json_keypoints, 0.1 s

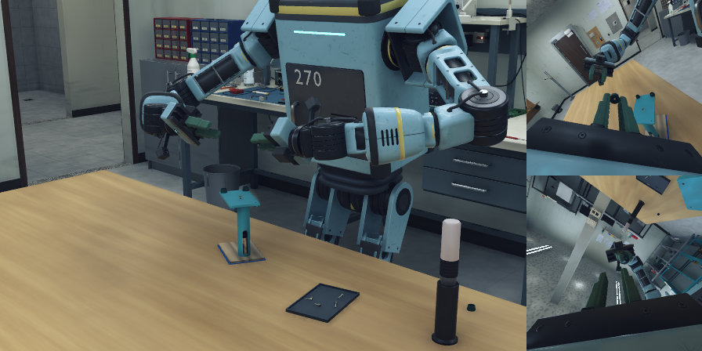R 441 -38 317, 0 100 0, -71 0 -70, 24. L 410 96 303, -2 -99 -16, -71 13 -70, 16. Base. Camera 1469 1200 650, -67 -69 -27, -72 70 -1
{"right": {"points": [440.6, -158.4, 317.3, 456.5, -38.4, 332.8, 424.9, -38.4, 301.6]}, "left": {"points": [412.6, 214.3, 323.2, 397.1, 98.3, 291.1, 422.2, 93.6, 315.9]}, "base": [0.0, 0.0, 0.000]}

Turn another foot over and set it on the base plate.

{"right": {"points": [440.4, -153.2, 317.4, 456.6, -33.2, 332.8, 425.0, -33.1, 301.6]}, "left": {"points": [439.5, 188.0, 317.2, 431.9, 68.5, 304.8, 446.2, 67.8, 318.9]}, "base": [-0.1, 0.1, 0.000]}
